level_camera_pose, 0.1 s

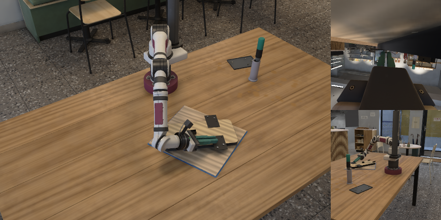R 189 1001 976, 86 34 38, -40 -2 92, 6. Camera 1045, 0 65 76, 100 0 0
R547750494586534538460498592006

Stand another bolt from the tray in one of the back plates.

R547750494586534538460498592021
